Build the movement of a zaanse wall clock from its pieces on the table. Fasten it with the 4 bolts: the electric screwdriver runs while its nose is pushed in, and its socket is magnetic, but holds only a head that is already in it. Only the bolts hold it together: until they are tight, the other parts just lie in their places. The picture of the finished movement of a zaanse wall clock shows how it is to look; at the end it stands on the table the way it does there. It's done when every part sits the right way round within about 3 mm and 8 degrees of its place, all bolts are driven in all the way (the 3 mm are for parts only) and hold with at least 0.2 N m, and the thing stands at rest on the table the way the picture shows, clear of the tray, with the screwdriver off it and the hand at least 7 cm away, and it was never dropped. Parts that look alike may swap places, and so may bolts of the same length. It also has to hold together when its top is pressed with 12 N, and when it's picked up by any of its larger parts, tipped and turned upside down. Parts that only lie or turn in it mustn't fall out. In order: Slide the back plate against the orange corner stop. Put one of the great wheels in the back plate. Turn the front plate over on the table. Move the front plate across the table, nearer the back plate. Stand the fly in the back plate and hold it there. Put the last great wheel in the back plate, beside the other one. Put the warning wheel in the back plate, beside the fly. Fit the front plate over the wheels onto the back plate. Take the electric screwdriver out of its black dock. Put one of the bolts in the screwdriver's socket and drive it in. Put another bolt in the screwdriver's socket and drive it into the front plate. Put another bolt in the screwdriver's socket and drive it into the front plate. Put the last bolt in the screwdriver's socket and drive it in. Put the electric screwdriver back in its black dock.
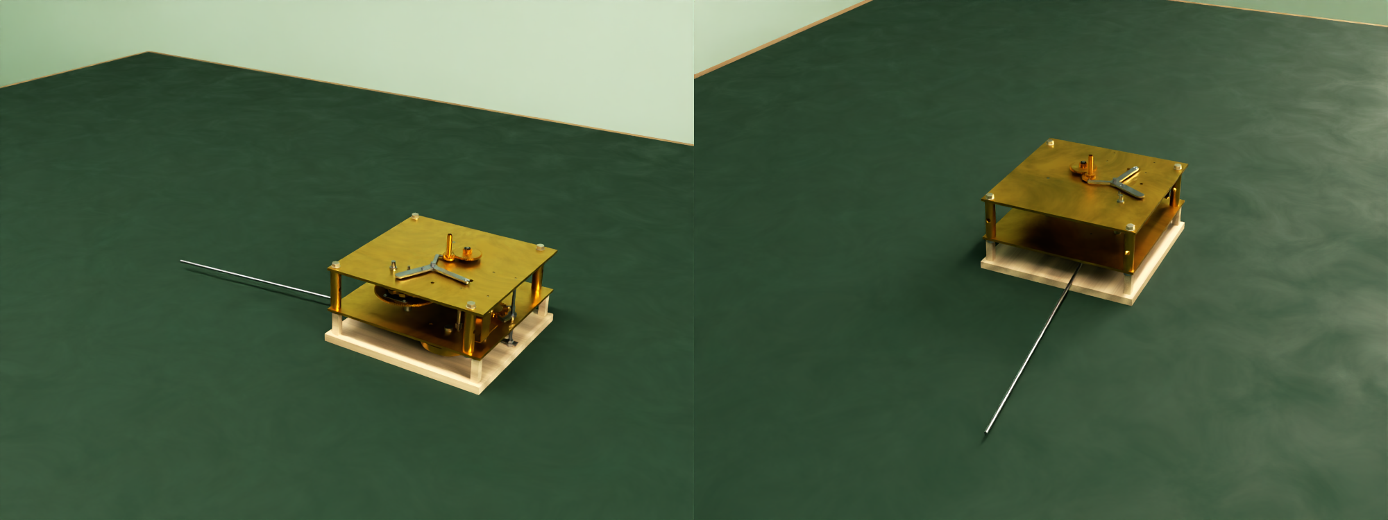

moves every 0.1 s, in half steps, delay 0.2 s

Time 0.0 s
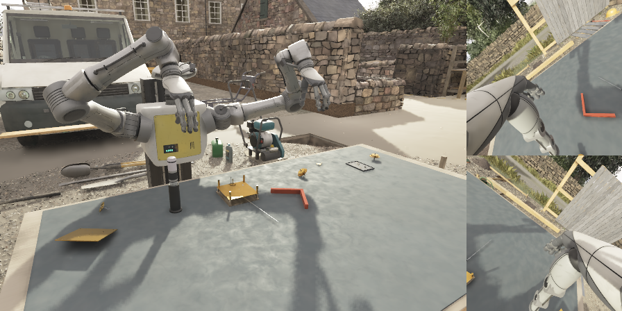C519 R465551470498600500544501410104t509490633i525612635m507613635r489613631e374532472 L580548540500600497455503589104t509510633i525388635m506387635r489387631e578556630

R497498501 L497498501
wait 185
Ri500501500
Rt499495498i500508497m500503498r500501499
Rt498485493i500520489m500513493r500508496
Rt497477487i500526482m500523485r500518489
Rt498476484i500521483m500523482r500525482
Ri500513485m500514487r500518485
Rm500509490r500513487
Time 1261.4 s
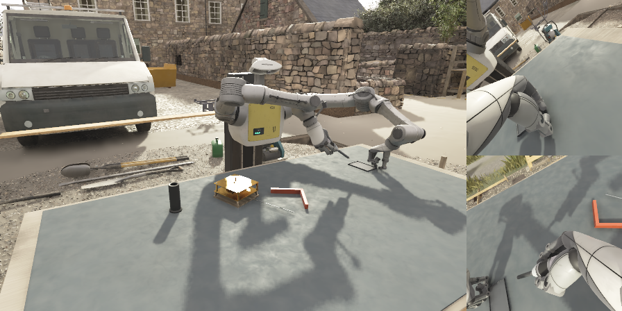C519 R611601558566566536490555417019t515527633i527564635m507561634r488547560e498534544 L679634586499600503541503409001t518462622i519437624m507453580r489456571e675556637

R416466456487488530500t491527491
R412470458487490530500t491527491e455476513
R411470457488490528500t491527491
R411472457488490528500t491527491
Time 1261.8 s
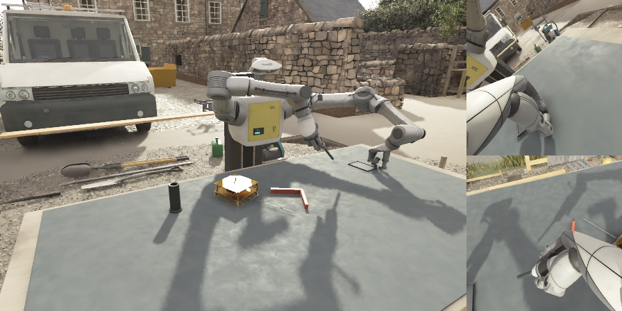C519 R593594548548580535486546412019t515527633i527564635m507561634r488547560e485529546 L679634586499600503541503409001t518462622i519437624m507453580r489456571e675556637

R411472457486490529500t491527491
R412474455486490529500t491527491e464480517 Li499499500
R413478454486490529500t491527491
R413480454484490528500t491527491
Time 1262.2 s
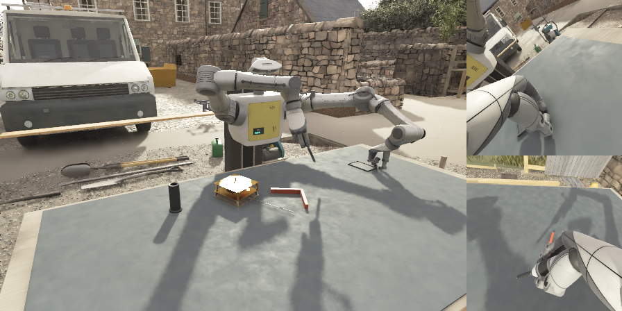C519 R574588538529591529484535407019t515527633i527564635m507561634r488547560e475524550 L679634586499600503541503409001t518462622i519437624m507453580r489456571e675556637

R415482455483490529500t491527491
R415484458483490529500t491527491
R414486459481490528500t491527491e466490518
R412484458481490525500t491527491
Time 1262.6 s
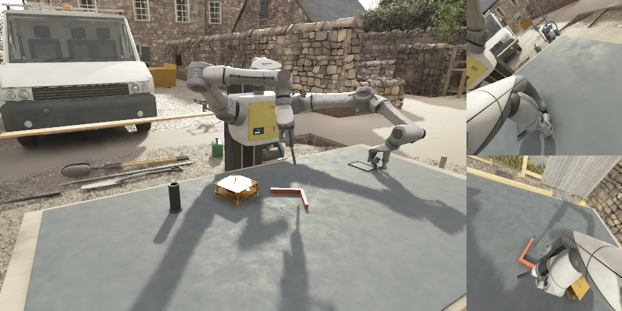C519 R555584528508598520486521403019t515527633i527564635m507561634r488547560e466521554 L679634586499600503541503409001t518462622i519437624m507453580r489456571e675556637

R412484455482492527500t491527491i496483493
R418490457483492525500t491527491
R426498463484492523500t491527491
R449510475489494517500t491527491
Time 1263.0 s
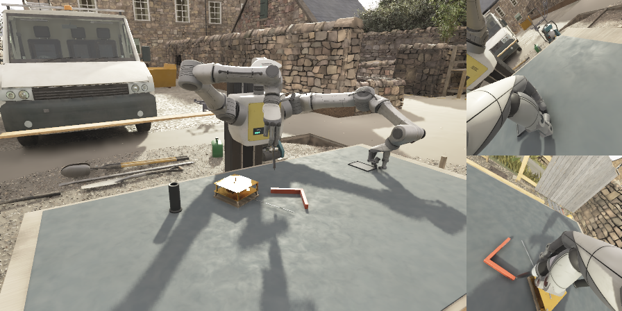C519 R537581518489599507490506401019t515527633i527564635m507561634r488547560e457520558 L679634586499600503541503409001t518462622i519437624m507453580r489456571e675556637

R475522488493498510500t491527491
R491524496t491527491
R497516501t491527491
R499506502t491527491
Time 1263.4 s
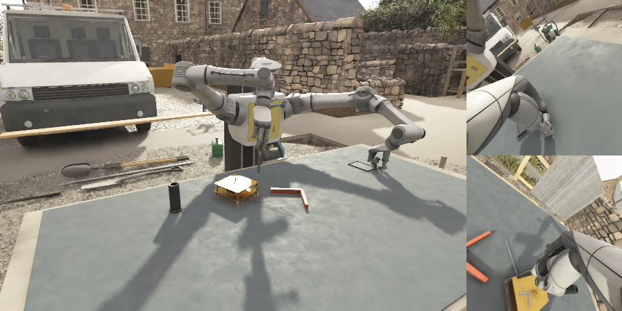C519 R526584512477597498494497400019t515527633i527564635m507561634r488547560e451522559 L678634586499600503541503409001t518462622i519437624m507453580r489456571e675556637

Rt491527491
Rt491527491
Rt491527491
Rt491527491
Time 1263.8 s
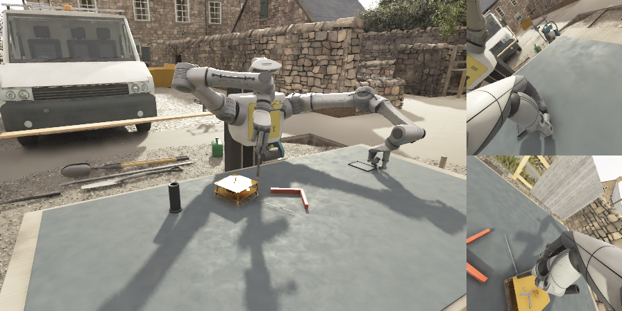C519 R525586512477597498494497400019t515527633i527564635m507561634r488547560e452522559 L679634586499600503541503409001t518462622i519436624m507453580r489456571e675556637

Rt491527491
Rt491527491
Rt491527491
Rt491527491
Rt491527491
Rt491527491 Li499500501
Rt491527491
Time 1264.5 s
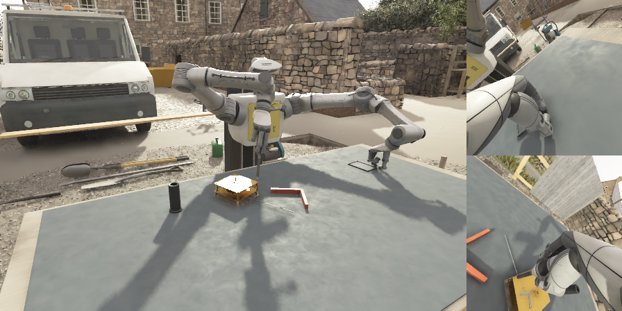C519 R525586512477597498494497400019t515527633i527564635m507561634r488547560e452522559 L678634586499600503541503409001t518462622i519437624m507453580r489456571e675556637

Rt491527491
Rt491527491
Rt491527491
Rt491527491
Rt491527491
Rt491527491
Rt491527491
Rt491527491 Li499500500
Rt491527491
Rt491527491
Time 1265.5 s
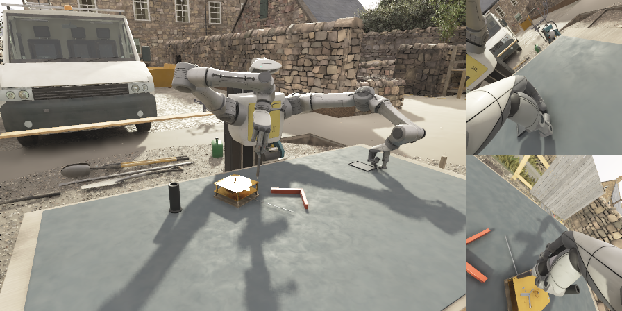C519 R525586512477597498494497400019t515527633i527564635m507561634r488547560e452522559 L678634586499600503541503409001t518462622i519437624m507453580r489456571e675556637

Rt491527491
Rt491527491
Rt491527491
Rt491527491
Rt491527491
Rt491527491
Rt491527491
Rt491527491
Rt491527491
Rt491527491m500497498 Li500499500
Rt491527491
Rt491527491
Rt491527491m500498499 Li499500500
Rt491527491
Rt491527491
Rt491527491
Rt491527491
Rt491527491
Rt491527491
Rt491527491
Rt491527491
Rt491527491
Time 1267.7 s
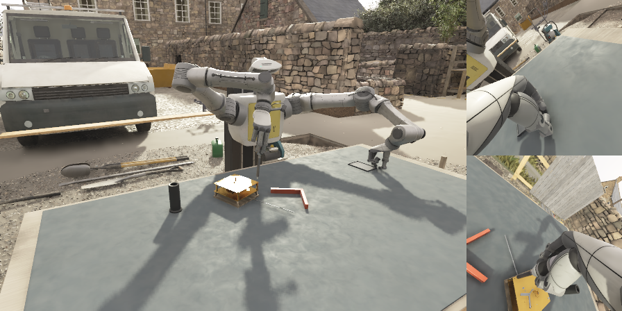C519 R525586512477597498494497400019t515527633i527564635m507561634r488547560e452522559 L678634586499600503541503409001t518462622i519436623m507453580r489456571e675556637

Rt491527491
Rt491527491 Li499500501
Rt491527491
Rt491527491
Rt491527491
Rt491527491
Rt491527491
Rt491527491
Rt491527491
Rt491527491
Rt491527491
Rt491527491
Rt491527491
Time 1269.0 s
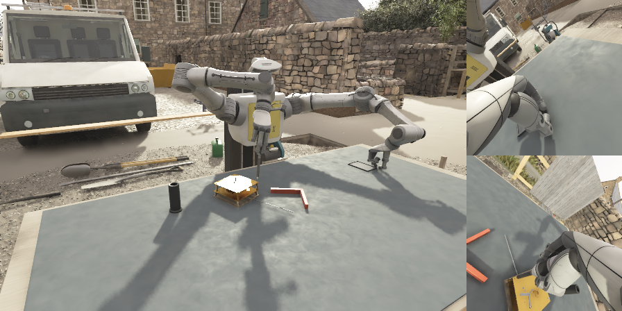C519 R525586512477597498494497400019t515527633i527564635m507561634r488547560e452522559 L678634586499600503541503409001t518462622i519437624m507453580r489456571e675556637

Rt491527491
Rt491527491
Rt491527491 Li499500500
Rt491527491
Rt491527491
Rt491527491
Rt491527491
Rt491527491
Rt491527491
Rt491527491
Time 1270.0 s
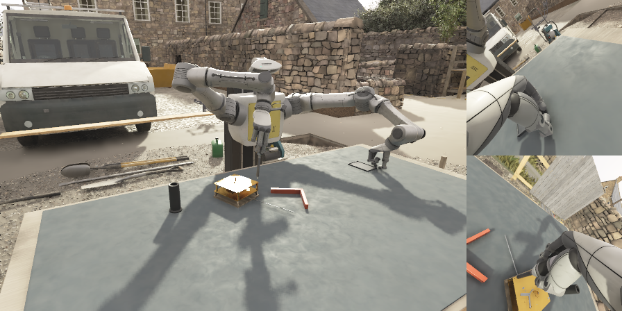C519 R525586512477597498494497400019t515527633i527564635m507561634r488547560e452522559 L678634586499600503541503409001t518462622i519437624m507453580r489456571e675556637

Rt491527491
Rt491527491
Rt491527491
Rt491527491
Rt491527491
Rt491527491
Rt491527491
Rt491527491
Rt491527491
Rt491527491
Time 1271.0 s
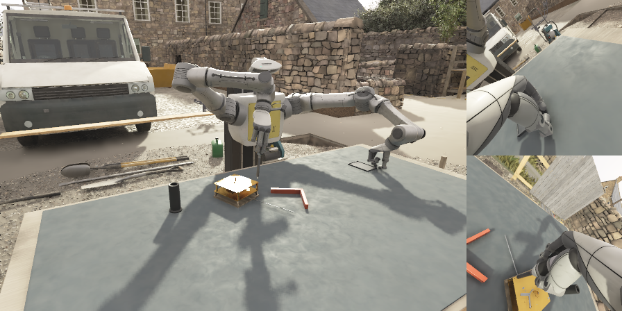C519 R525586512477597498494497400019t515527633i527564635m507561634r488547560e452522559 L678634586499600503541503409001t518462622i519437624m507453580r489456571e675556637

Rt491527491
Rt491527491
Rt491527491
Rt491527491
Rt491527491
Rt491527491
Rt491527491
Rt491527491
Rt491527491
Rt491527491 Li500499500
R499488502t491527491e503492502
R498478503t491527491
R501474517501508498500t491527491i495482492 Li499500500
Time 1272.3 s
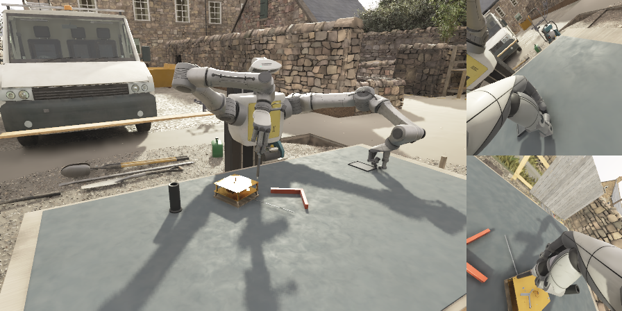C519 R525586512477597498494497400019t515527633i527564635m507561634r488547560e452522559 L678634586499600503541503409001t518462622i519436624m507453580r489456571e675556637

R504482537502518497500t491527491
R512504558504532493500t491527491
R515530575507542493500t491527491
R516548580507546493500t491527491
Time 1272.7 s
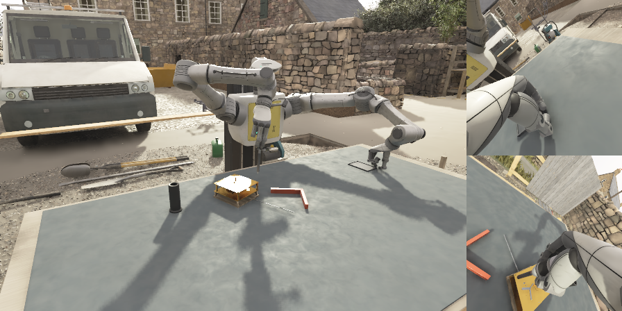C519 R526583517479598501485498401019t515527633i526564635m507561634r488547560e453520560 L678634586499600503541503409001t518462622i519436623m507453580r489456571e675556637

R515558578506544492500t491527491e552504477
R511560565504538493500t491527491 Li499500501
R506556552503530495500t491527491
R502544533503518495500t491527491
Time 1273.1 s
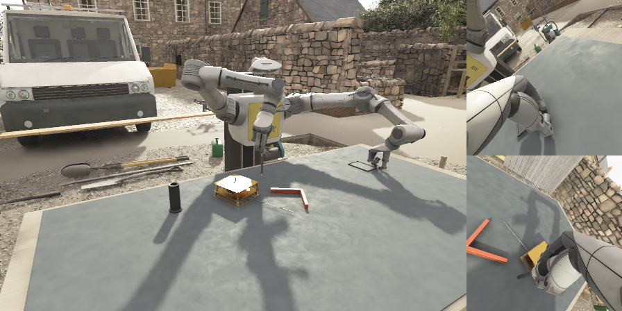C519 R529594533487599510455503411019t515527633i525564635m507561634r488547560e461520556 L678634586499600503541503409001t518462622i519436623m507453580r489456571e675556637

R500532514504508498500t491527491
R498520503t491527491
R497512501t491527491
R497504501t491527491
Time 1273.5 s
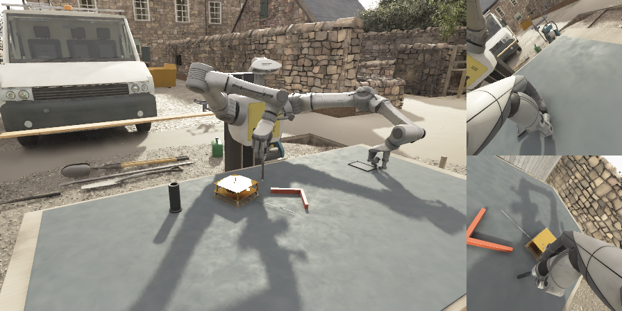C519 R529603539490599514445506417019t515527633i525564635m507561634r488547560e467522553 L678634586499600503541503409001t518462622i519437624m507453580r489456571e675556637

Rt491527491
Rt491527491
Rt491527491
Rt491527491
Rt491527491
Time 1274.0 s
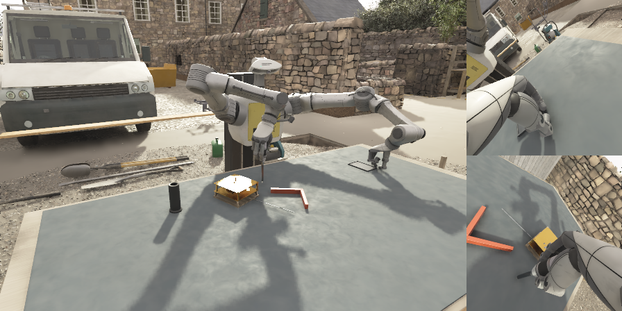C519 R529604539490599514445506417019t515527633i525564635m507561634r488547560e467523552 L678634586499600503541503409001t518462622i519437624m507453580r489456571e675556637

Rt491527491i497482493m500498500
R499500502t491527491
R499502502t491527491
R499502502t491527491
R497502501t491527491
R497504501t491527491
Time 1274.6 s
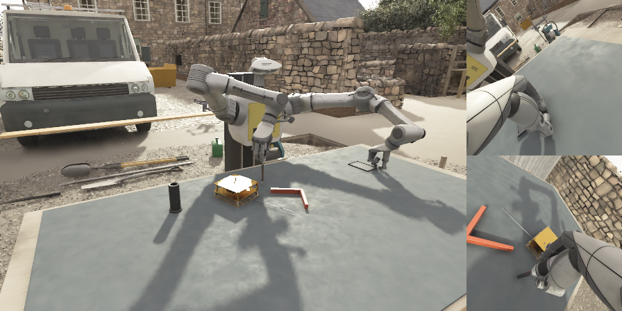C519 R529605539490599514445506417019t515527633i526564635m508561635r489547560e467524552 L678634586499600503541503409001t518462622i519437624m507453580r489456571e675556637

R499504502t491527491
R499502502t491526491
R499502502t491526491
Rt491526491
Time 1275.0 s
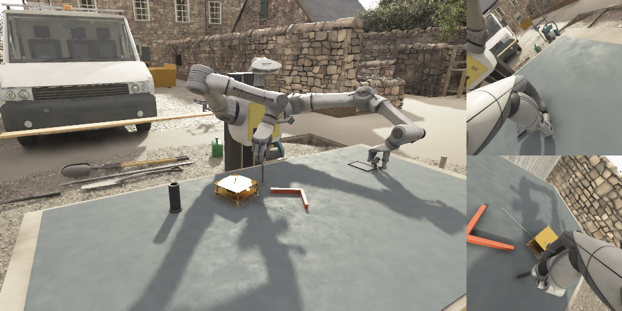C519 R529606539490599514445506417019t515528633i526564635m508561635r489547560e467524551 L678634586499600503541503409001t518462622i519437624m507453580r489456571e675556637

Rt491526491m499498499
Rt491526492
Rt491526492i497483493
Rt491526491e493540481
Rt491526491m500498499
Rt491526491
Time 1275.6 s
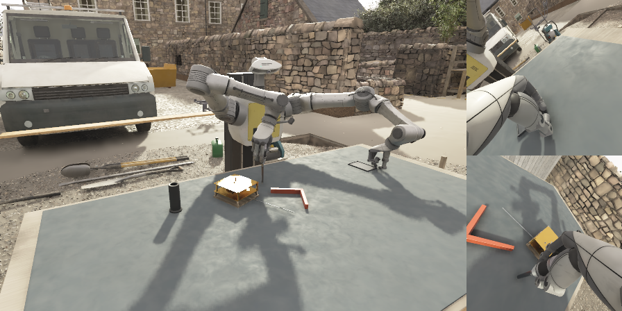C519 R529606539490599514445506417019t515528633i526564635m507561634r489547560e467524551 L678634586499600503541503409001t518462622i519437624m507453580r489456571e675556637

R499502502t491526491
Rt491526491
Rt491526491
Rt491526491
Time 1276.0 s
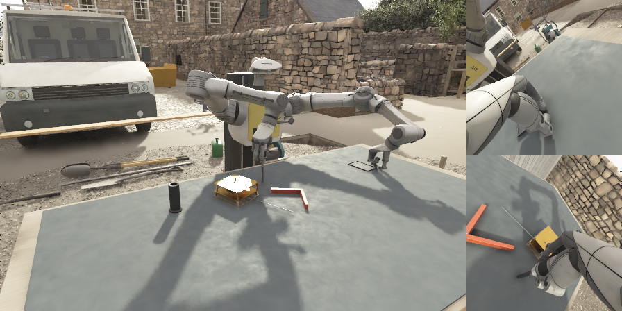C519 R529606539490599514445506417018t515528633i528564635m507561634r489547560e466529549 L678634586499600503541503409001t518462622i519437624m507453580r489456571e675556637

Rt491526491 Li499499500
Rt491526491
Rt491526491
Rt491526491
Rt491526491
Rt491526491
Rt491526491
Rt491526491
Rt491526491
Rt491526491i495483493
Rt494515496i497490496m500499499
Rt499501500i500499500m500499500
Rt500499500i501500500m500501500
Ri500501500
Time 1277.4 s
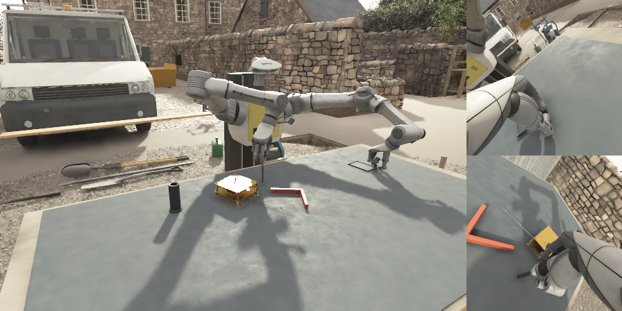C519 R529606539490599514445506417019t515528633i527564635m507561634r489547560e466529549 L678634586499600503541503409001t518462622i519436624m507453580r489456571e675556637

Rt500500499m500502500
Ri500501500m500502500
Rt499497499i500504499m500505500
Rt499494500i499512499m500512500r501497504
Rt499494501i499510500m500513501r501498505
Rt499495501i499507500r501497510
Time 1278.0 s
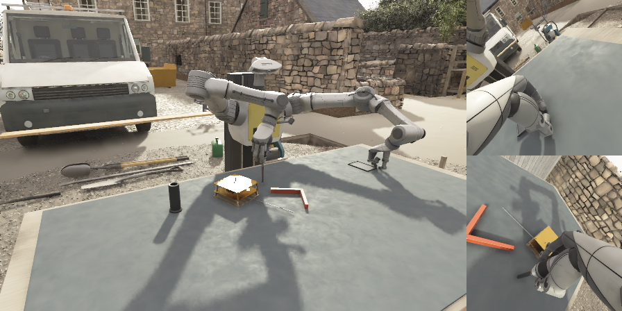C519 R529606539490599514445506417025t514524633i528567636m507564634r489547560e466529549 L678634586499600503541503409001t518462622i519436624m507453580r489456571e675556637

Rr500499509
Rt500500501i499500500
Rr500500508
Rt500502500r500500504
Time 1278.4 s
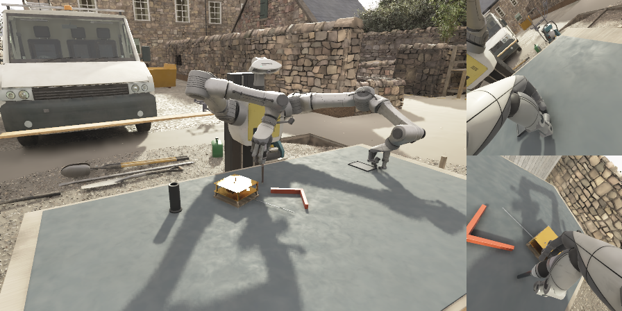C519 R529606539490599514445506417043t513518634i526577635m507576635r489544569e466529549 L678634586499600503541503409001t518462622i519436624m507453580r489456571e675556637

Rt500502500r500500499 Li499500501
Rt500503500
hold
R499504502498500499500t500502500
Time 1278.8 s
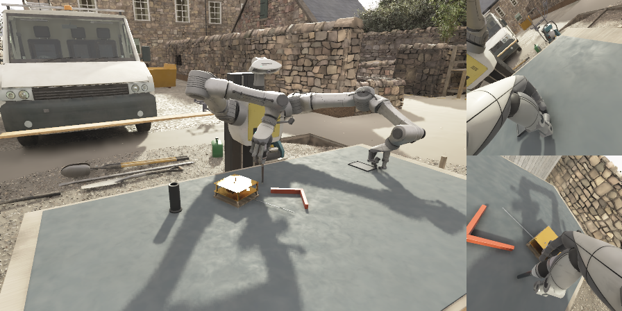C519 R529606539491599514445506417041t513519634i526577635m507576635r489544575e466529549 L678634586499600503541503409001t518462622i519437624m507453580r489456571e675556637

R500504500498500496500
R501502498496500495500t500501500
R501502498496500495500
R500504500498500496500
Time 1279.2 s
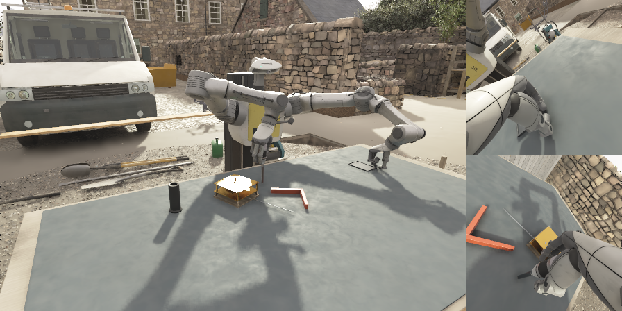C519 R530606539492599513445506416039t514521634i526577635m507576635r489544572e466529549 L678634586499600503541503409001t518462622i519437624m507453580r489456571e675556637

hold
Rt500501499
R499502502
hold
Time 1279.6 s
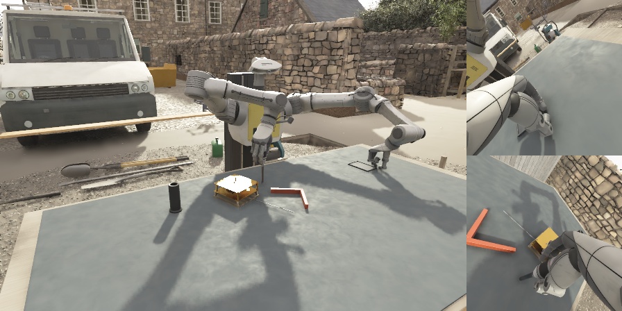C519 R530606538494599511446506416039t514522634i526577635m507576635r489544572e465529550 L678634586499600503541503409001t518462622i519437624m507453580r489456571e675556637

Rr500499499
Rm500499500 Li500499500
Rt500499500i500496500m500496500
Rm500495500
Ri500496500m500495500
Ri500496500m500495500
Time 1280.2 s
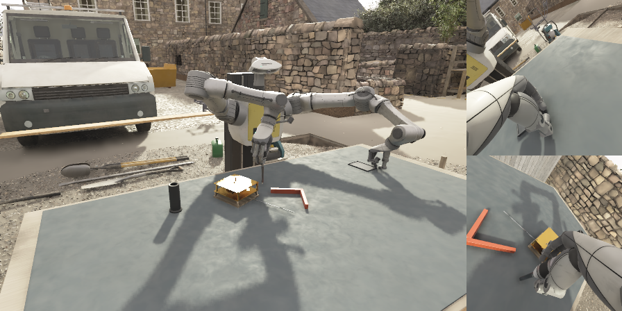C519 R530606538494599511446506416037t514521634i526575635m507574635r489543571e465529550 L678634586499600503541503409001t518462622i519436624m507453580r489456571e675556637

Ri500496500m500495500
Ri500496500m500495500 Li499500500
Ri500496500m500495500
Ri500496500m500495500
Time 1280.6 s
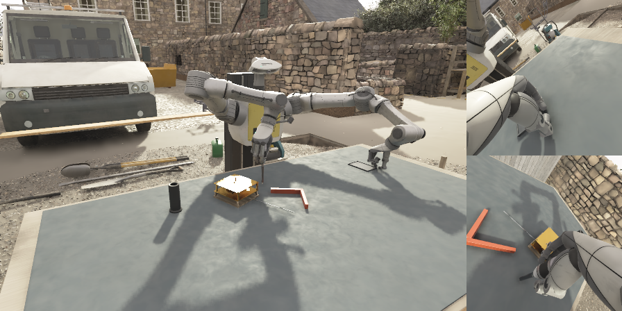C519 R530606538494599511446506416032t514521634i526570635m507568635r489543571e465529550 L678634586499600503541503409001t518462622i519437624m507453580r489456571e675556637

Ri500495500m500495500
Ri500495500m500495500
Ri500495500m500500499r500501500
Rt500505500i499499499m500498498
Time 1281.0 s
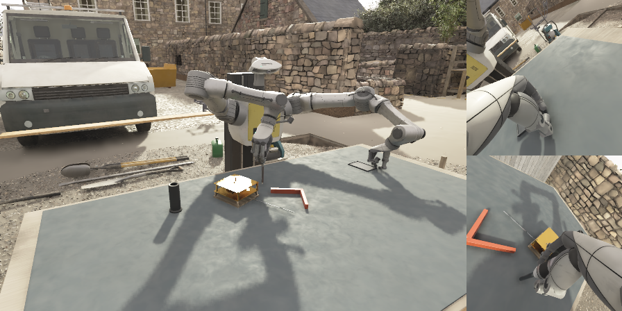C519 R530606538494599511446506416027t514521634i526565635m507563636r489543571e465529550 L678634586499600503541503409001t518462622i519437624m507453580r489456571e675556637

Rt501516498i498494498m500493497r500501498
Rt502526494i498490495m499487494r500500497
Rt502527492i498486494m499485493r500500497
Rt502527492i498484494m499484493r500500497
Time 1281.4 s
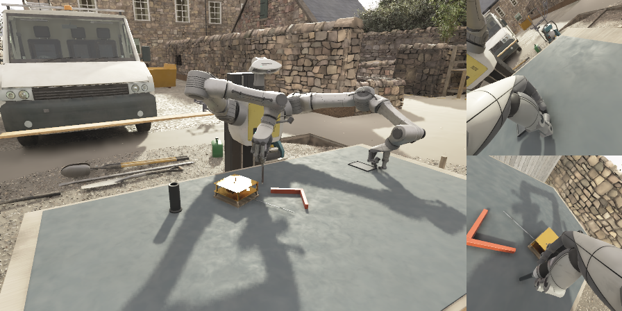C519 R530606538494599511446506416022t514525634i525564635m507562635r489544570e465529550 L678634586499600503541503409001t518462622i519437624m507453580r489456571e675556637

Rt502527492i497485495r500500497 Li499499501
Rt502527492r500500497
Rt502527492r500500497
Rt502527492r500501497
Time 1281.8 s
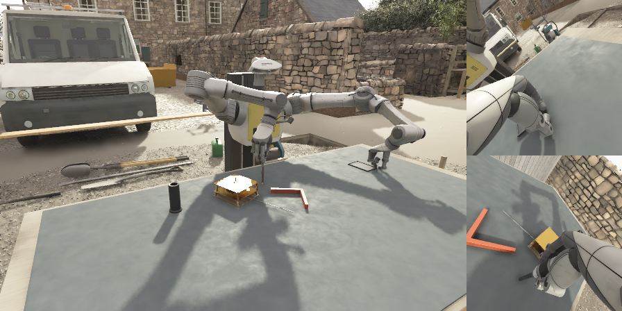C519 R530606538494599511446506416020t514526634i526562635m508561636r489544567e465529550 L678634586499600503541503409001t518462622i519437624m507453580r489456571e675556637

Rt502527492r500501497
Rt502527492r500501497
Rt502527492
Rt502527492r501501497
Rt502527492
Rt502527492r500501497
Rt502527492
Rt502527492
Rt502528492r500501498
Rt502528492
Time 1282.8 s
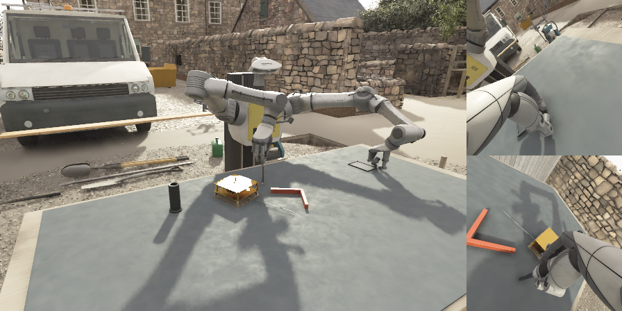C519 R530606538494599511446506416020t514525634i526562635m508561635r488546562e465529549 L678634586499600503541503409001t518462622i519437624m507453580r489456571e675556637

Rt502528492 Li499500500
Rt502528492
Rt502528492i497486495
Rt502528492
Rt502528492
Rt502528491
Rt502528491
Rt502528491
Rt502528492
Rt502527492
Rt502528492
Rt502528492
Rt502528492
Rt502528492
Rt502528492
Rt502528492
Rt502528492
Rt502528492 Li499499501
Rt502528492
Rt502528492
Rt502528492
Rt502528492
Rt502528492i498487495
Rt502528492
Rt502528492
Rt502528492
Rt502528492 Li499499500
Rt502528492
Rt502528492
Rt502528492
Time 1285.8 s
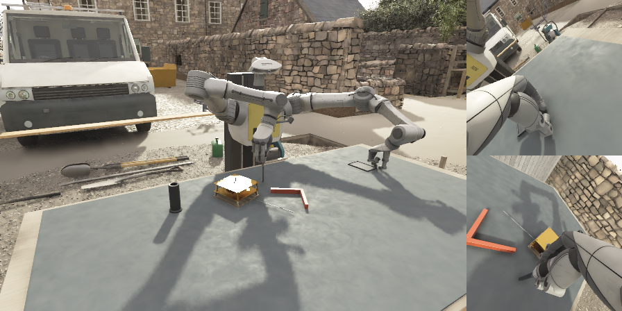C519 R530606538494599511446506416020t514525634i527562636m508561636r488547561e465529550 L678634586499600503541503409001t518462622i519436624m507453580r489456571e675556637

Rt502528492
R499496502t502528492
R499486502t503528492
R497466498t503528492
R495438489500496500500t503528492 Li499500501
R495426472499484502500t503528492
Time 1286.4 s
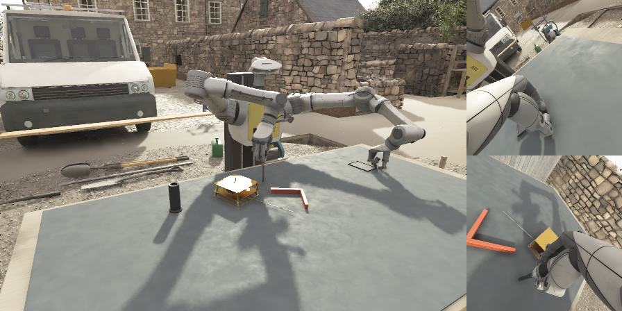C519 R530604538494599511446506416020t514525634i527562636m508561636r488547561e465529550 L679634586499600503541503409002t518462622i519436624m507453580r489456571e675556637

R490428450498472506500t503528492
R485438430497462508500t503528492
R482448418496456507500t503528492e459494521
R481460420493454507500t503528492
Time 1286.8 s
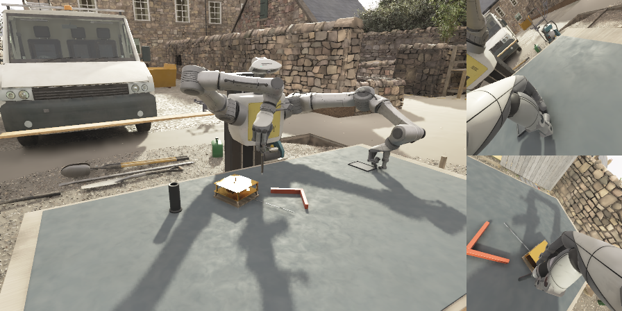C519 R529590530489599510458504409020t514525634i527562636m508561636r488547561e460525554 L678634586499600503541503409001t518462622i519437624m507453580r489456571e675556637

R481474425493456507500t503528492
R484492441495466504500t503528492
R491512470496482499500t503528492 Li499500500
R497522493t503528491
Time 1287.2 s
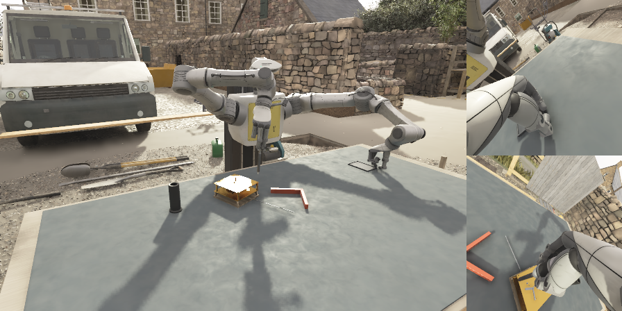C519 R526583513482598502489500401020t514525634i527562636m508561636r488547560e451525557 L678634586499600503541503409001t518462622i519437624m507453580r489456571e675556637

R501518503497498501500t503528491
R501510503t503528491
Rt504528492
Rt504528492
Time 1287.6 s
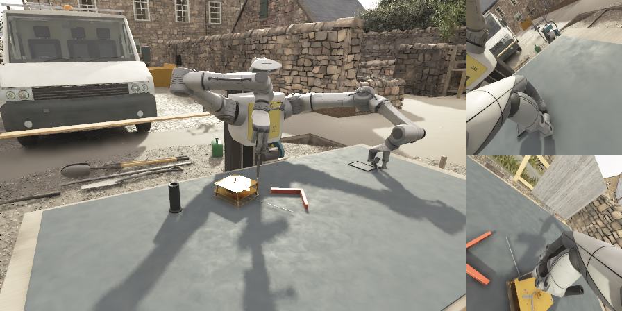C519 R526587511481598500494498400020t514525634i527562636m508561636r488547560e449527557 L678634586499600503541503409001t518462622i519437624m507453580r489456571e675556637

Rt504528492
Rt504528491
Rt504528491
Rt504528491
Rt504528491
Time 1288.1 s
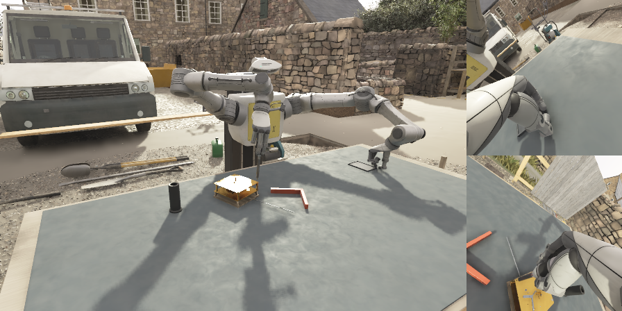C519 R526587511481598499494498400020t514525634i527562636m508561636r488547560e449527557 L678634586499600503541503409001t518462622i519437624m507453580r489456571e675556637

Rt504528492 Li500499500
Rt504528492
Rt504528492
Rt504528491
Rt504528491 Li499500500
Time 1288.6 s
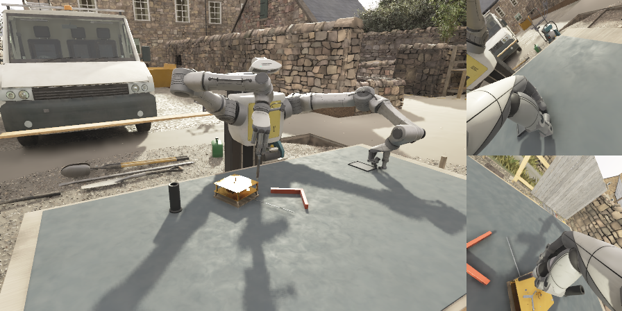C519 R526587510481598499494498400020t514525634i527562636m508561636r488547560e449527557 L678634586499600503541503409001t518462622i519436624m507453580r489456571e675556637

Rt504529491
Rt504528491
Rt504528491
Rt505528491
Rt505528491
Rt505528491
hold
hold
Li499500501
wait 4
